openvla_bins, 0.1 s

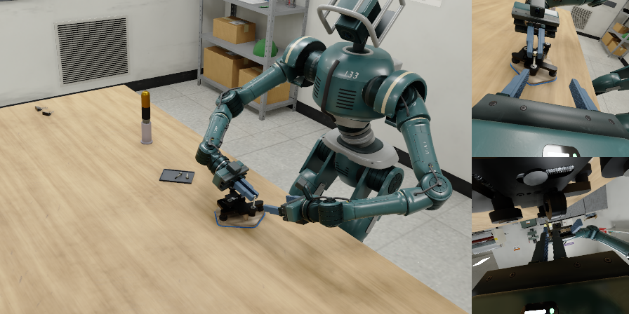R 50 116 1563, 69 61 -38, 67 -33 67, 11. L 128 139 1542, -60 -5 80, 78 -26 57, 80. Base. Camera 948, 6 -88 -48

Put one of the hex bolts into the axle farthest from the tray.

128 128 129 128 128 128 0 128 128 128 128 128 128 186 128 128 128
